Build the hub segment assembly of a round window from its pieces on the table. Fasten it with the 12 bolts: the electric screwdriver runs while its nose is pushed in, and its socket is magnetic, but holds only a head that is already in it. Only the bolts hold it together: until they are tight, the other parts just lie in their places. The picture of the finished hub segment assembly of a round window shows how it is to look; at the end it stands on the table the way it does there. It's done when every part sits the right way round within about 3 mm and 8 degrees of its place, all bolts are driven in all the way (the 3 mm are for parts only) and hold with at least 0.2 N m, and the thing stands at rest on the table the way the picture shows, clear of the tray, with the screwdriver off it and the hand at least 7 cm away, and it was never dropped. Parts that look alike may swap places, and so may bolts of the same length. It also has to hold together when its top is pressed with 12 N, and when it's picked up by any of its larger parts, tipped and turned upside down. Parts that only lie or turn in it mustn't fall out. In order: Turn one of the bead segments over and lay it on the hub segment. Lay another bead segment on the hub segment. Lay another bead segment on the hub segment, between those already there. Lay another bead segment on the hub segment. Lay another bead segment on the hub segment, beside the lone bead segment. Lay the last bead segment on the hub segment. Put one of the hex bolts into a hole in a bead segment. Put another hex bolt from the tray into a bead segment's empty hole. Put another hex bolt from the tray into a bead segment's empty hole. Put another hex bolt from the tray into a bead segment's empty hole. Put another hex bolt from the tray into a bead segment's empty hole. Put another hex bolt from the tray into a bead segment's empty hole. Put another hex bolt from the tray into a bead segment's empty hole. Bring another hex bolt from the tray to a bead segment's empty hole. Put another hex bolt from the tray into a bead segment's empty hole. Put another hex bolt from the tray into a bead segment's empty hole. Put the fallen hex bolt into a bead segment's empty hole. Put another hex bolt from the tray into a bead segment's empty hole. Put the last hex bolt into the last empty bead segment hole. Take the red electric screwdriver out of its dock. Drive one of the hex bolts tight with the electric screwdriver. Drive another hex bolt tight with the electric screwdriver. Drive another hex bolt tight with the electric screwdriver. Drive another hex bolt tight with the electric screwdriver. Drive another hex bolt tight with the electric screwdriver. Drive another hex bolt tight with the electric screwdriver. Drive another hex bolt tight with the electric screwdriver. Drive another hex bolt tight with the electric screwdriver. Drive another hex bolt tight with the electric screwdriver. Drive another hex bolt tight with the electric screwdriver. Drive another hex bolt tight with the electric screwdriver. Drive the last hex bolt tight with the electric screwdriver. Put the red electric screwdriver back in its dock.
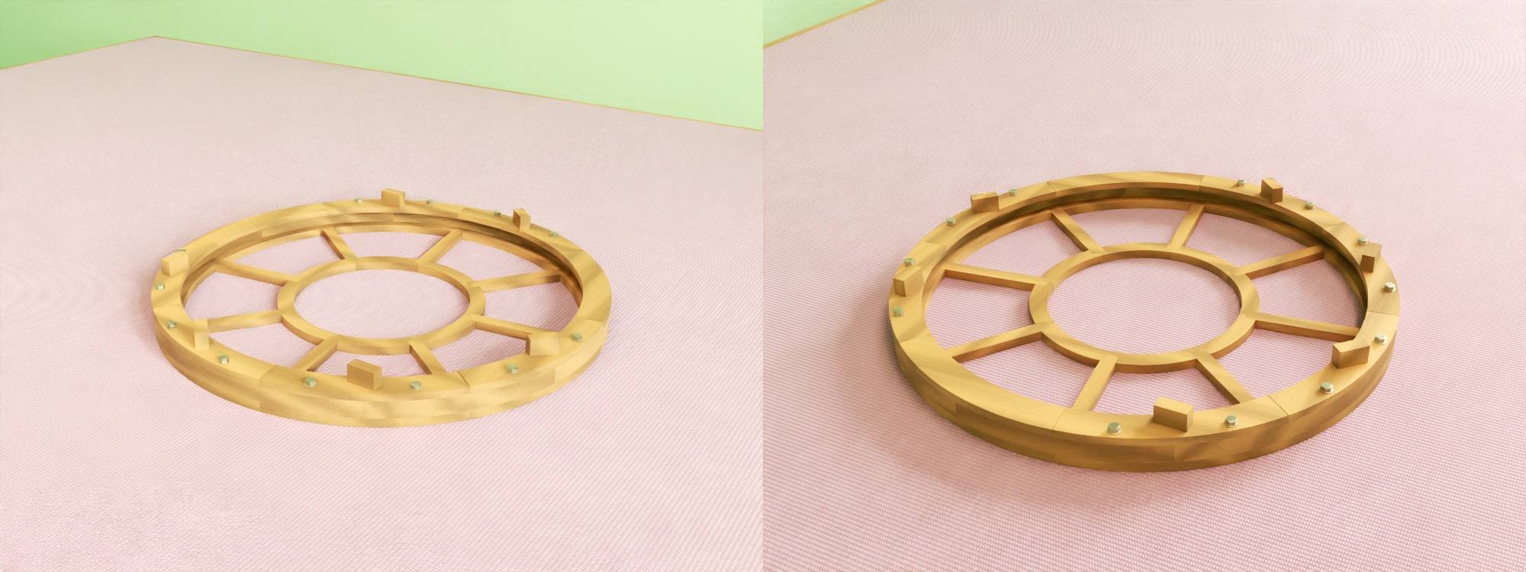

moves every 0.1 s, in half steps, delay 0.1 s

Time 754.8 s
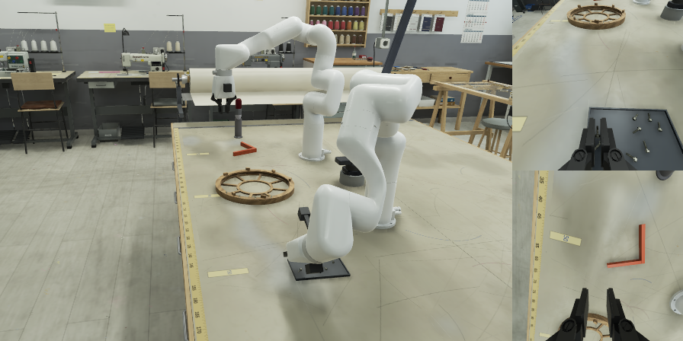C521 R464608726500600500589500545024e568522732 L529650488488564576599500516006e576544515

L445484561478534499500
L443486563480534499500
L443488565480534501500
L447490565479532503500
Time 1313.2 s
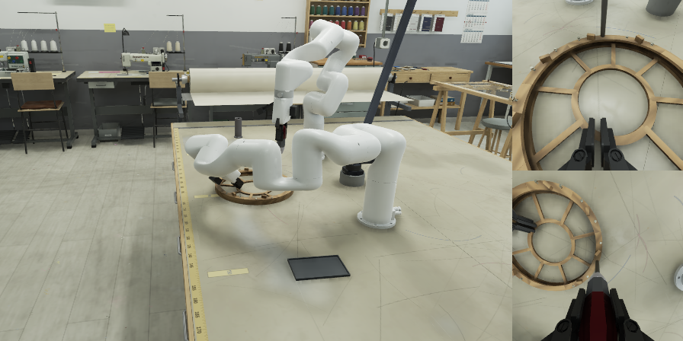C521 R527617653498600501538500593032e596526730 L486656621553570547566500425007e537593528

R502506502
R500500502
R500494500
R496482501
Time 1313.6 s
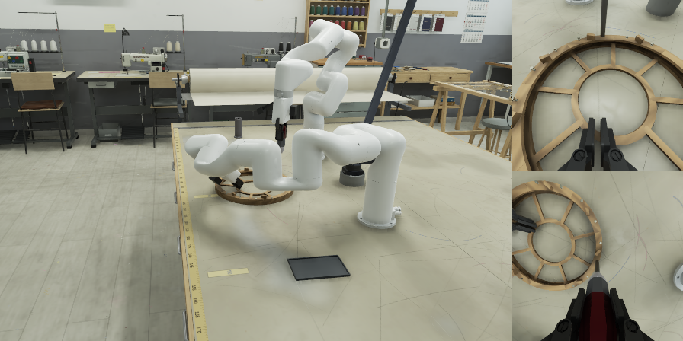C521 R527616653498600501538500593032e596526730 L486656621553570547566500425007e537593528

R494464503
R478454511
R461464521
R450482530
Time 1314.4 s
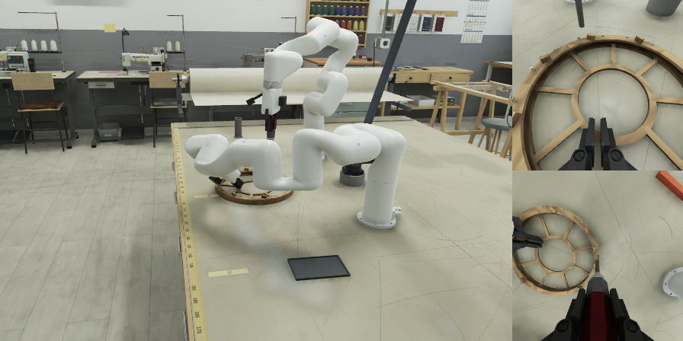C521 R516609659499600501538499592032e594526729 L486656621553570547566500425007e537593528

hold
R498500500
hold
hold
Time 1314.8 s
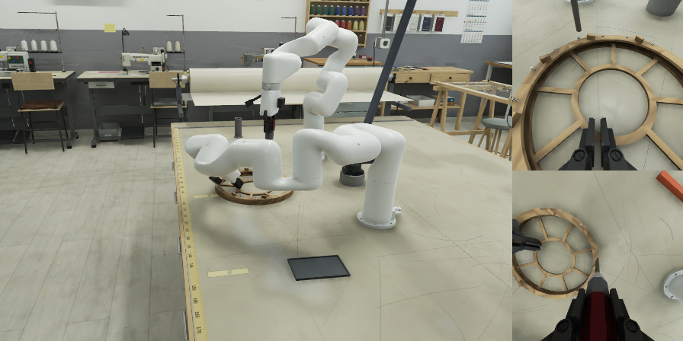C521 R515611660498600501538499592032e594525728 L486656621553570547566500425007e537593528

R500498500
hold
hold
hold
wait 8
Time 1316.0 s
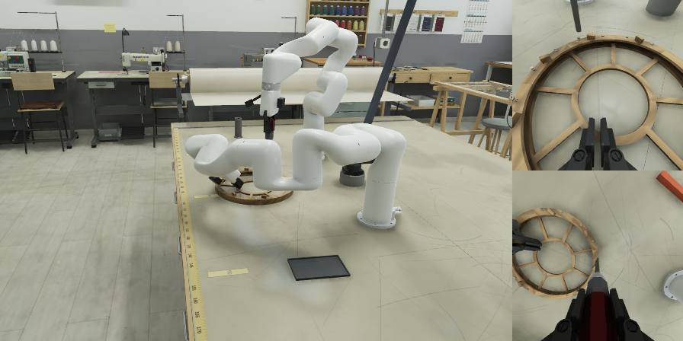C521 R515611660498600501538499592032e594525728 L486656621553570547566500425007e537593528

hold
hold
hold
hold
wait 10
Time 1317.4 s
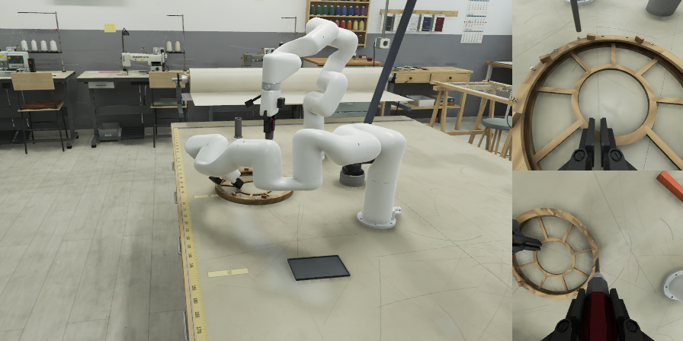C521 R515611660498600501538499592032e594525728 L486656621553570547566500425007e537593528

hold
hold
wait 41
R500500500
R498504502
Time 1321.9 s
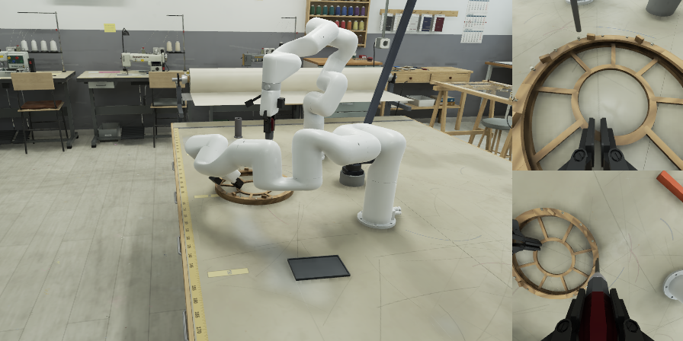C521 R515611660498600501538499592032e594525728 L486656621553570547566500425007e537593528

R498508502
R498510502
R498510500
R500512500
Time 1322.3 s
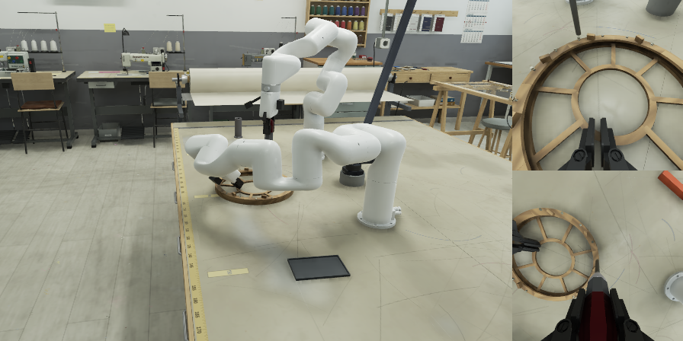C521 R515613660498600501538499592032e593525728 L486656621553570547566500425007e537593528

R500510500
R500510500
R500512502
R502510502
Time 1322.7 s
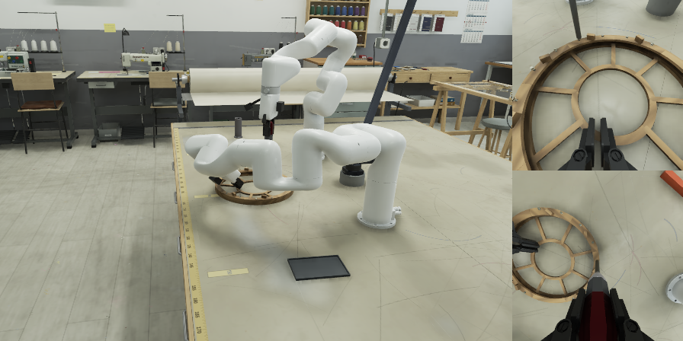C521 R514615660498600501538499592032e593525728 L486656621553570547566500425007e537593528

R503510504
R505510505
R505510505
R505510505
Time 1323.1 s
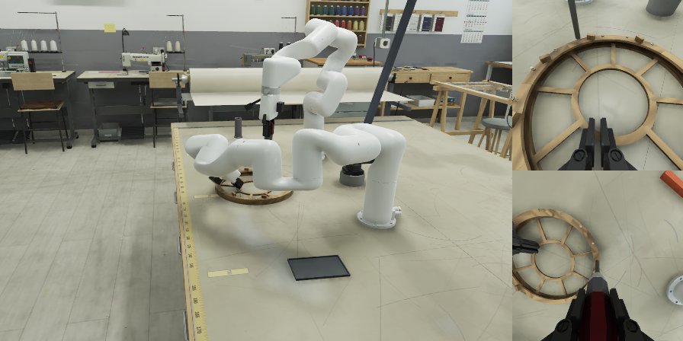C521 R514615660497600501538500592032e593525728 L486656621553570547566500425007e537593528

R505512505
hold
hold
R504510503
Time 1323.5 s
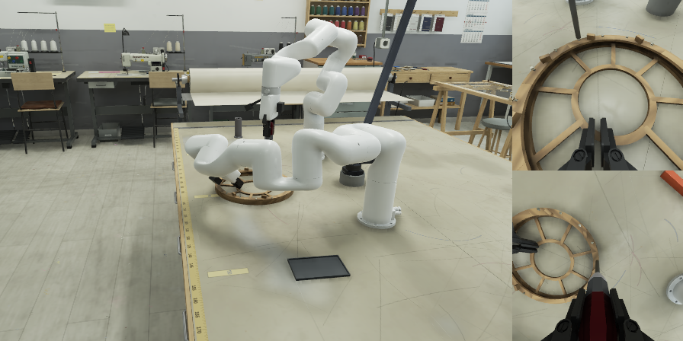C521 R515615661498600501538500592032e593525728 L486656621553570547566500425007e537593528

hold
R504512503
hold
R502510502
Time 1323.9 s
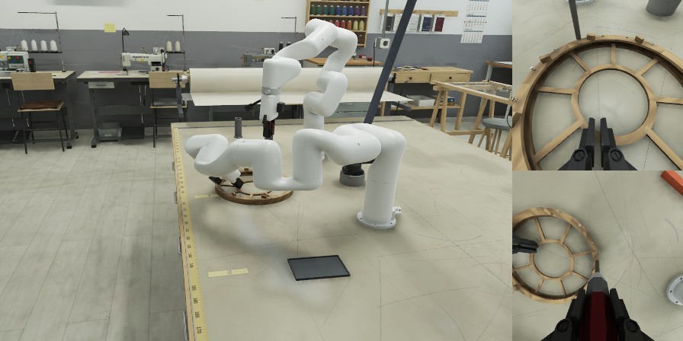C521 R515616661497600501538500592032e593525728 L486656621553570547566500425007e537593528

hold
R502510502
R504512503
hold
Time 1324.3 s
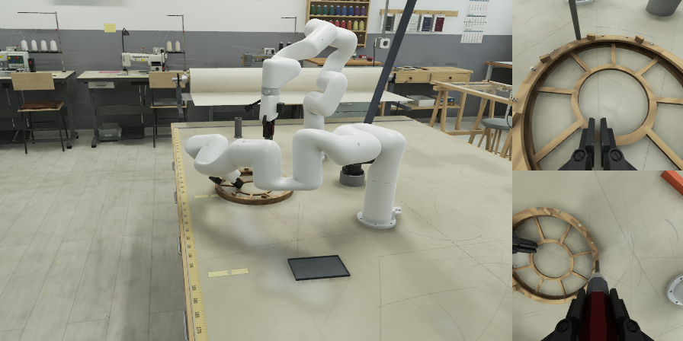C521 R515616660498600501538500592032e593525728 L486656621553570547566500425007e537593528

hold
hold
R501510504
hold
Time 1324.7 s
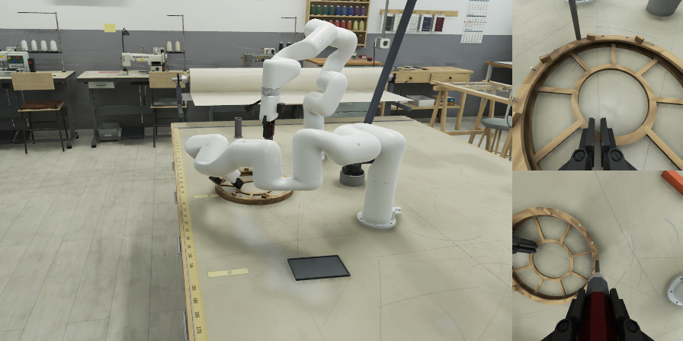C521 R515616660498600501538500593032e593525728 L486656621553570547566500425007e537593528

hold
R504510503
R504512503
hold
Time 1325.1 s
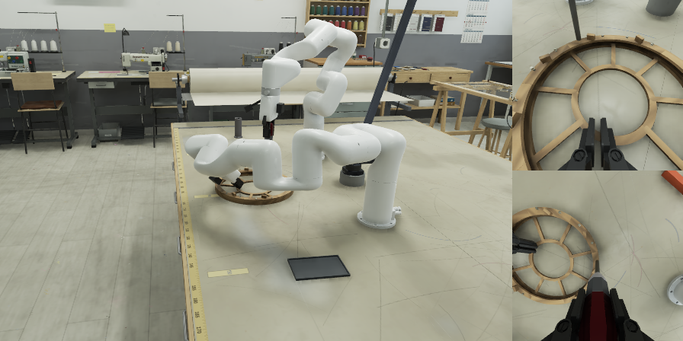C521 R515616661498600501538500592032e593525728 L486656621553570547566500425007e537593528

hold
hold
hold
hold
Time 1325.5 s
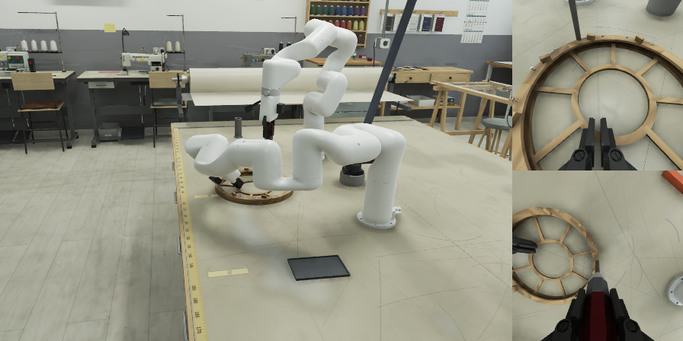C521 R515617661498600501538500592032e593525728 L486656621553570547566500425007e537593528

hold
hold
R504512503
hold
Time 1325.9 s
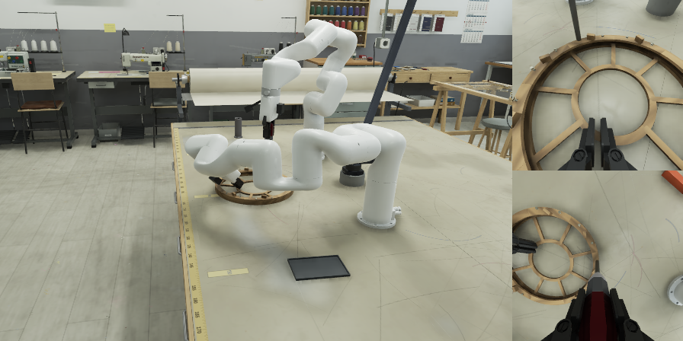C521 R515617661498600501538500592032e593525728 L486656621553570547566500425007e537593528

hold
hold
hold
hold
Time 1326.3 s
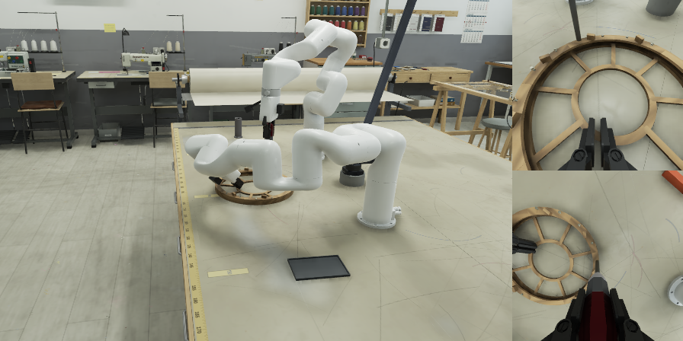C521 R515617660498600501538500592032e593525728 L486656621553570547566500425007e537593528

hold
hold
hold
hold
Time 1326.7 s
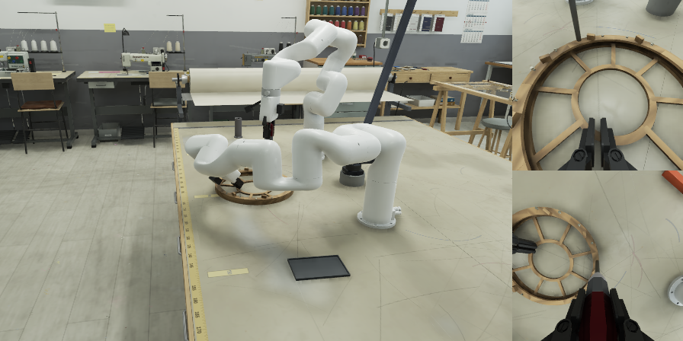C521 R515617660498600501538500592032e593525728 L486656621553570547566500425007e537593528

hold
hold
hold
hold
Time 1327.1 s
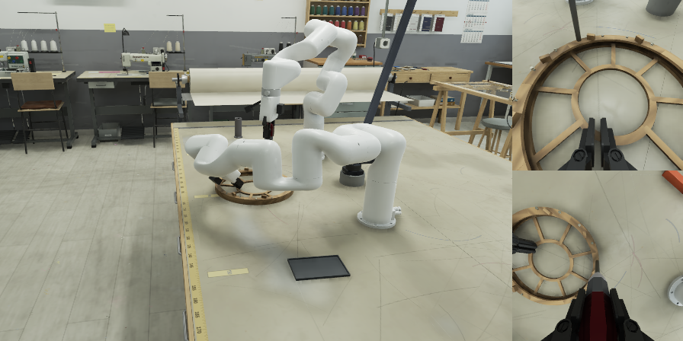C521 R515617660498600501538500593032e593525728 L486656621553570547566500425007e537593528

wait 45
R504512503
hold
hold
hold
hold
hold
hold
hold
hold
hold
hold
hold
hold
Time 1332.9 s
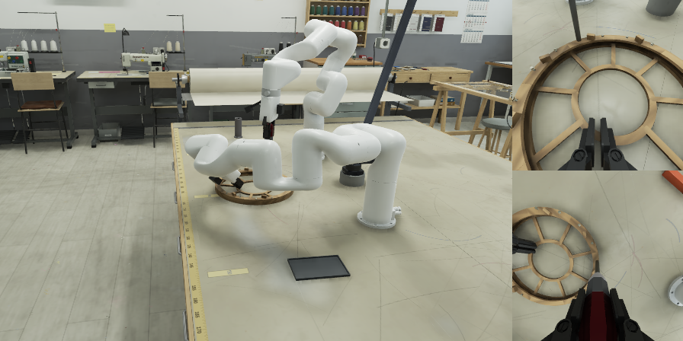C521 R515617660497600501538500592032e593525728 L486656621553570547566500425007e537593528

hold
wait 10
R502508502
R502506502
R500500502
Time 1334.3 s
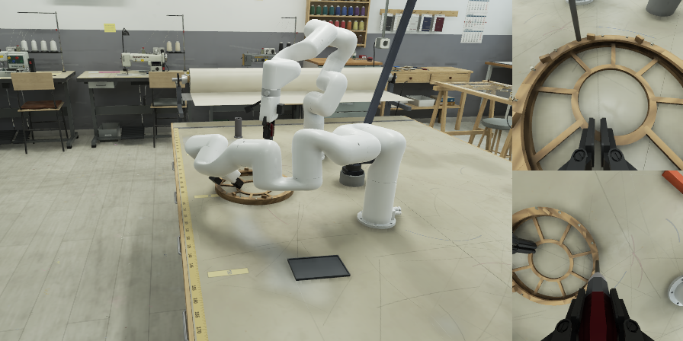C521 R515617660498600501538500593032e593525728 L486656621553570547566500425007e537593528

R498494500
R496484499
R492468501
R478454501 L502514498
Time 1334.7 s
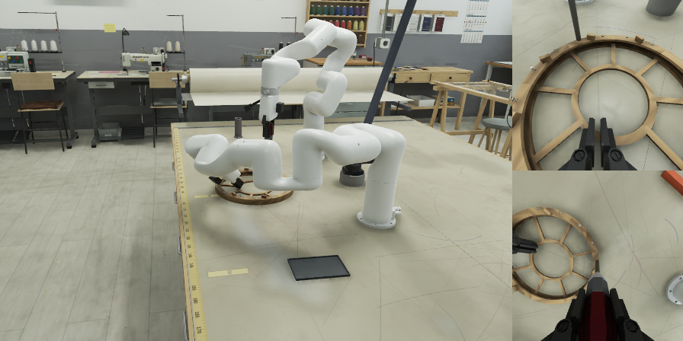C521 R514615661498600501538499592032e592525727 L486656621553570547566500425007e537593528

R457462504 L502510498
R446480509 L502506498
R449496507 L500498498
R463506505 L502488498500496500500
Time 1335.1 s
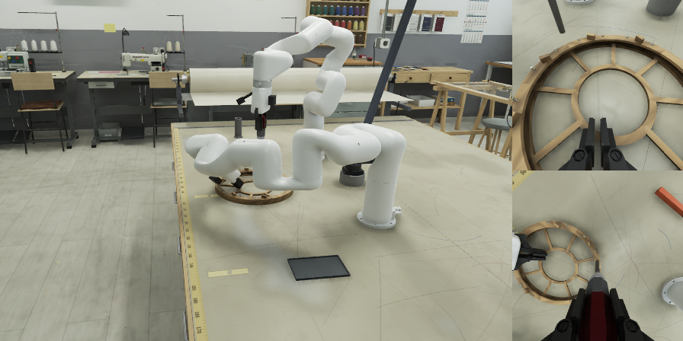C521 R505609662499600501538499592032e589524726 L486656621553570547566500425006e537593528

R477510505 L510474501500490500500
R490508503 L522470501500480502500
R496504499 L540476501500464502500
L553486497500448500500e574488403
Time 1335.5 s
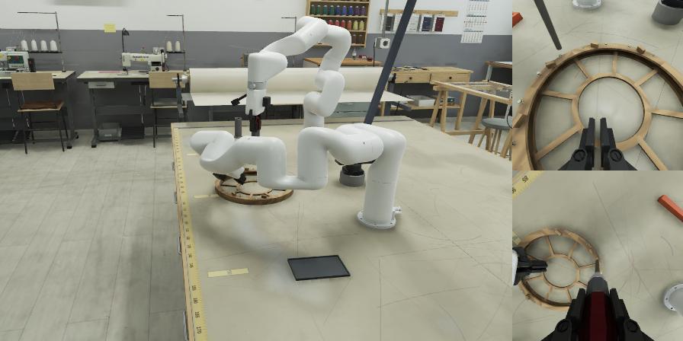C521 R501611662499600501538499592032e585523724 L489651621547571552574500433007e540590523

L561490496500442500500
L563492496502442500500
L563496494502442500500
R500498500 L562502492502442500500
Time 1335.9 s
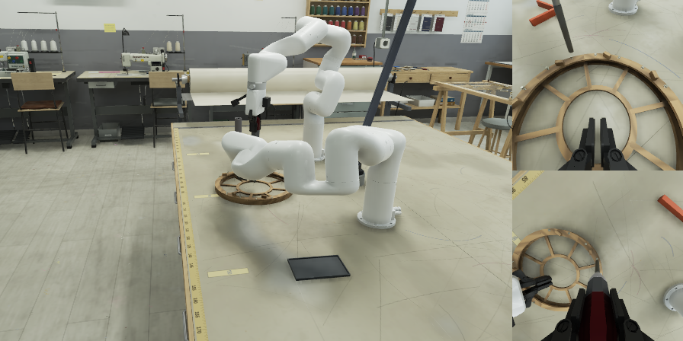C521 R501611662498600501538499592032e585523724 L501649620523571566595500468007e556586505

L558502492502444500500
L554506491502448500500
L541506493502456500500e521414523
L529508496502468500500
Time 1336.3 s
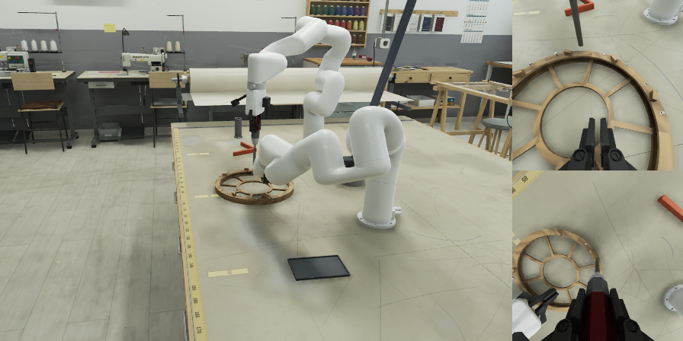C521 R501611662499600501538499592032e585523724 L513650618495571570600500507007e569571499

L516508498500480500500
L508508499500490500500
L502510498
L500514498
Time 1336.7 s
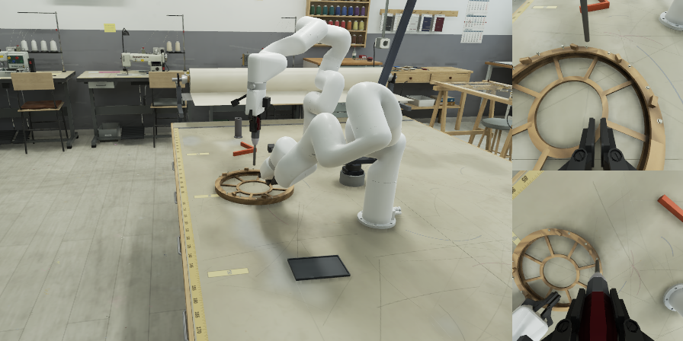C521 R501611662498600501538499592032e585523723 L516651618486571569598499520007e568557508

L498512500
L500510500
L500510500
L500508500
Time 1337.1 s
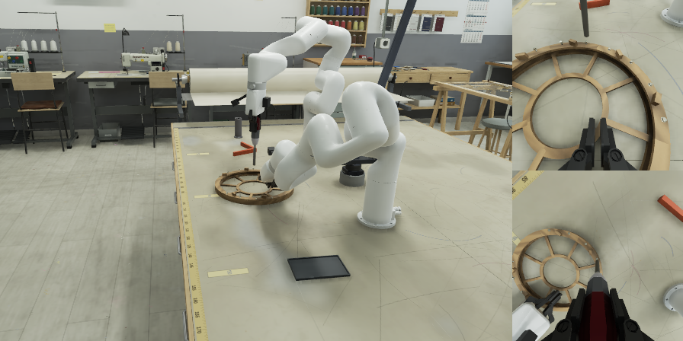C521 R501611662498600501538499592032e585523724 L516654618486571569598499520007e566557509

L498508500
L500508500
L500506500
L500506500
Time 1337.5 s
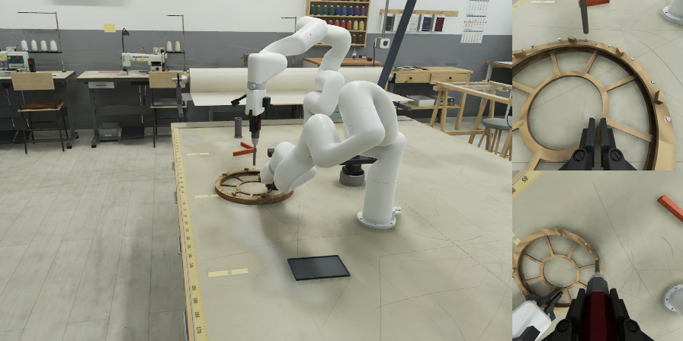C521 R501611662498600501538499592032e585523724 L516656618486571569598499520007e564557511

L500504500
L502506498
L502508498
hold
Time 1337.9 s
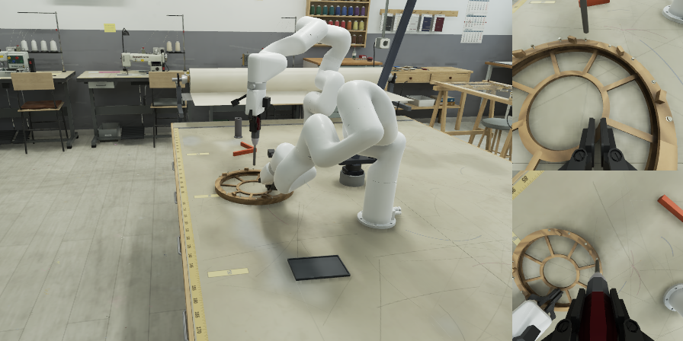C521 R501611662498600501538499592032e585523724 L516656618486570570598500520007e564557512

L502508498
hold
hold
hold
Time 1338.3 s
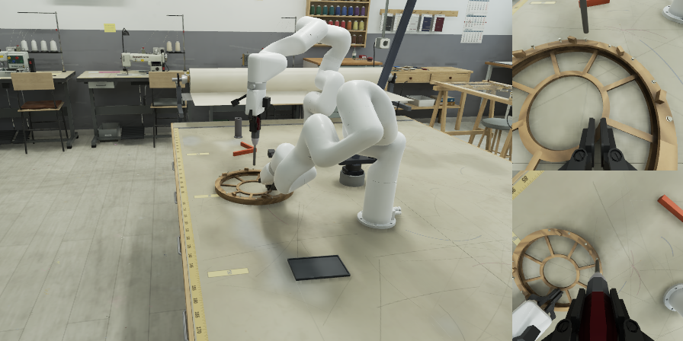C521 R501611662498600501538499592032e585523724 L516656618486570570598500520007e563557512

hold
hold
hold
hold
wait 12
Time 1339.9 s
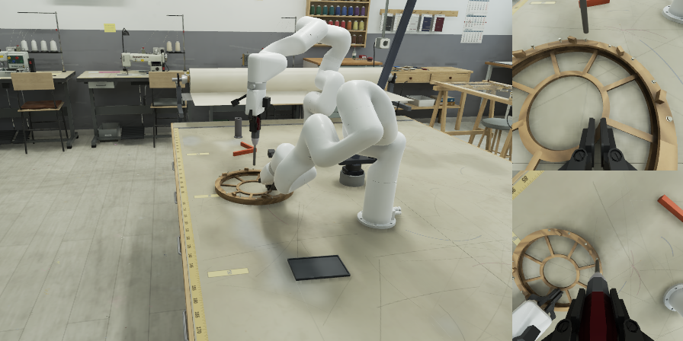C521 R501611662498600501538499592032e585523724 L516656618486570570598500520007e563557512

hold
hold
hold
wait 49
R498502500
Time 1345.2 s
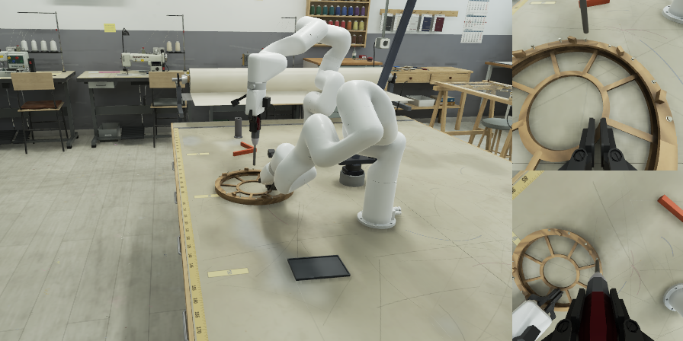C521 R501611662498600501538499592032e585523724 L516656618486570570598500520007e563557512

R498506500
R498510500
R498510500
R498510500
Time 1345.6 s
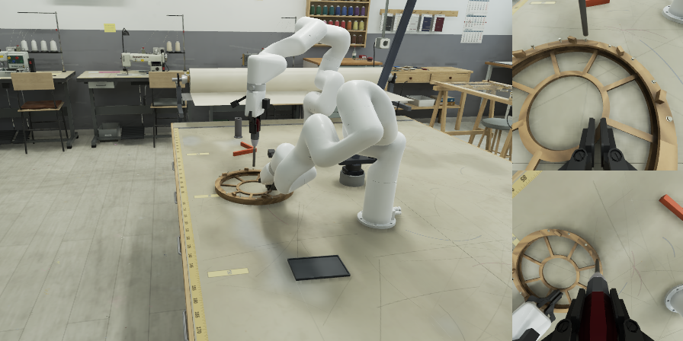C521 R500613662499600501538499592032e584522723 L516656618486570570598500520007e563557512

R498510500
R500510500
R500510500
R502512500
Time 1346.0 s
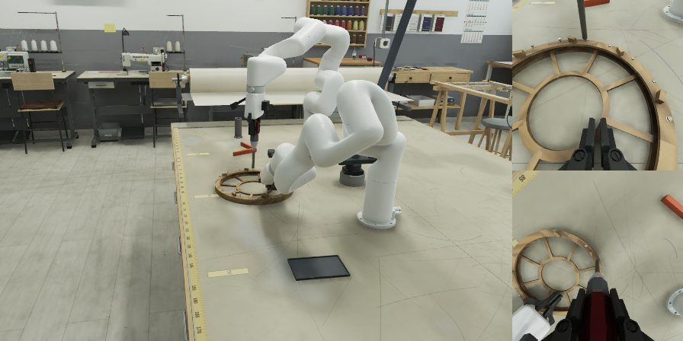C521 R500615662498600501538499592032e583522723 L516656618486570570598500520007e563557512

R502508502
R504506501
R504508503
R504508501
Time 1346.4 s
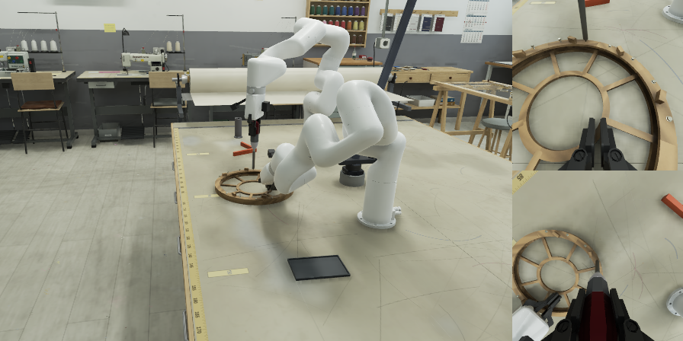C521 R500615663498600502538499592032e583522723 L516656618486570570598500520007e563557512

R504510503
hold
hold
hold
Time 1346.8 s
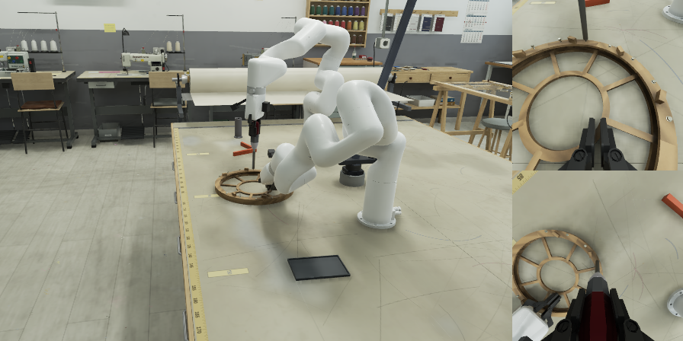C521 R500616663498600501538500592032e583522723 L516656618486570570598500520007e563557512

R504510503
hold
R506510503
hold
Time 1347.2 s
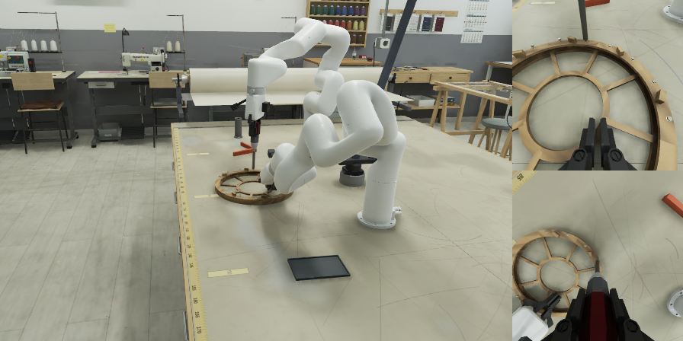C521 R500616663498600501538500592032e583522723 L516656618486570570598500520007e563557512

R504510503
R504512503
hold
hold
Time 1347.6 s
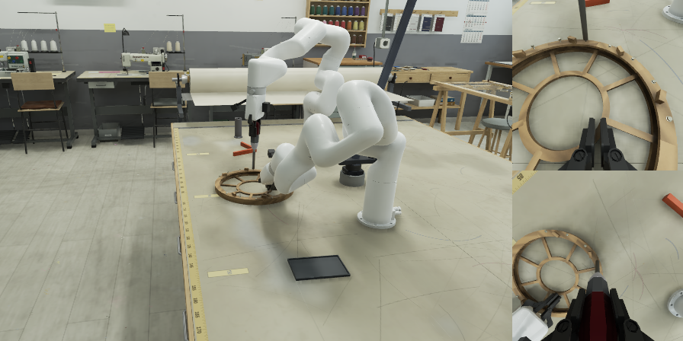C521 R500616663498600501538500592032e583522723 L516656618486570570598500520007e563557512

hold
R503510504
hold
R504512503
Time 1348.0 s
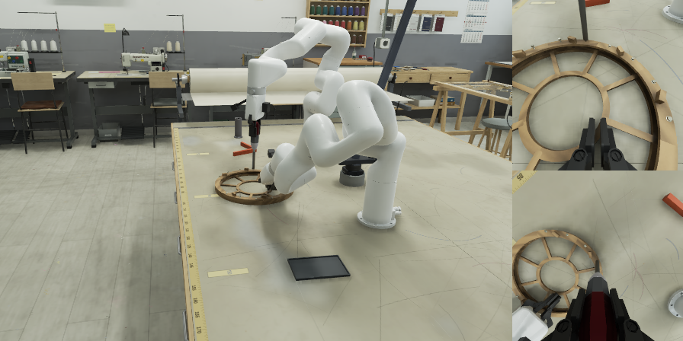C521 R500616663498600501538500592032e583522723 L516656618486570570598500520007e563557512

hold
hold
hold
hold
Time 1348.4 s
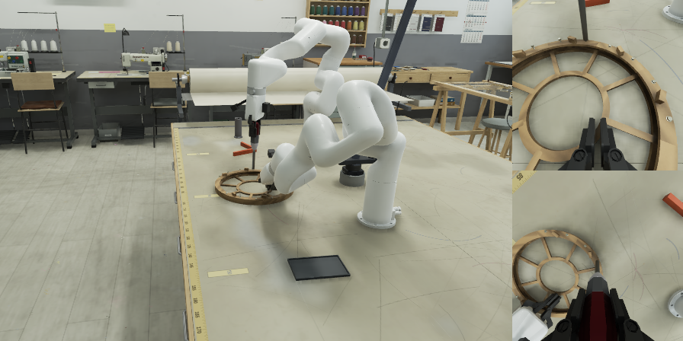C521 R500616663498600501538500592032e583522723 L516656618486570570598500520007e563557512

hold
hold
R504512503
hold
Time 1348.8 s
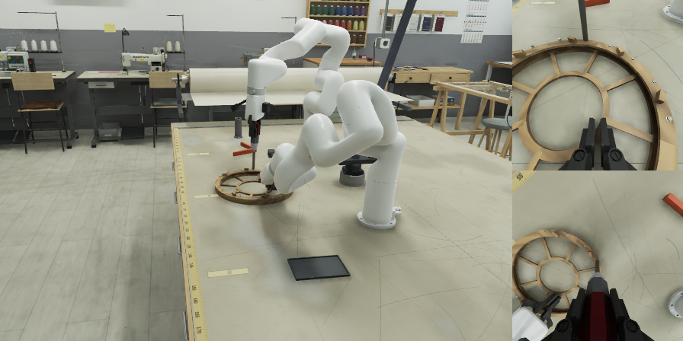C521 R500617663498600501538500592032e583522723 L516656618486570570598500520007e563557512

hold
hold
hold
hold
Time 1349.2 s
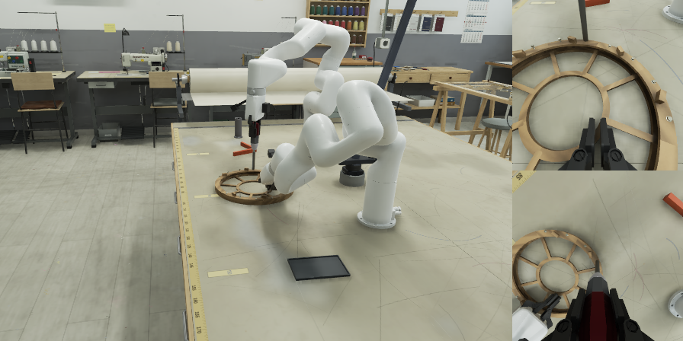C521 R500617663498600501538500592032e583522723 L516656618486570570598500520007e563557512

R506512503
hold
hold
hold
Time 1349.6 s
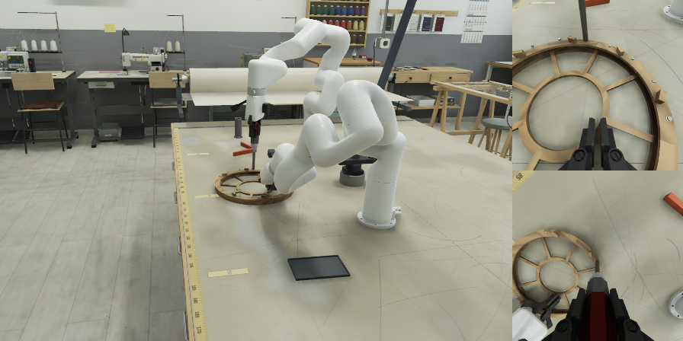C521 R500617663497600501538500592032e583522723 L516656618486570570598500520007e563557512

hold
R504512503
hold
hold
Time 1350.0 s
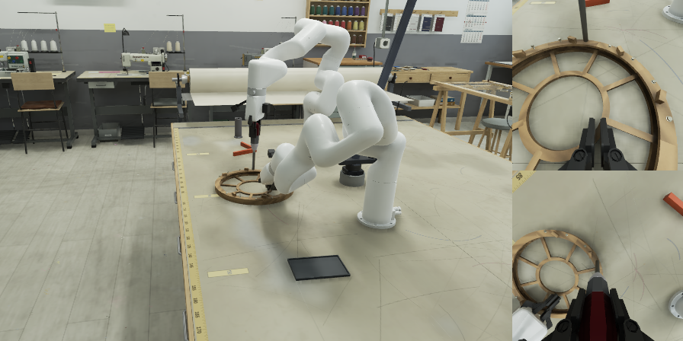C521 R500617663497600501538500592032e583522723 L516656618486570570598500520007e563557512

hold
hold
hold
hold
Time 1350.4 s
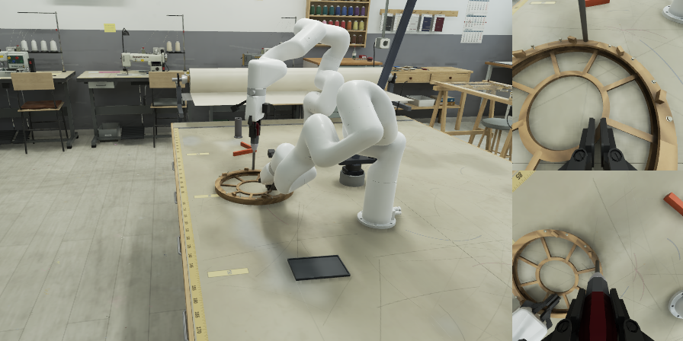C521 R500617663497600501538500592032e583522723 L516656618486570570598500520007e563557512

hold
hold
hold
hold
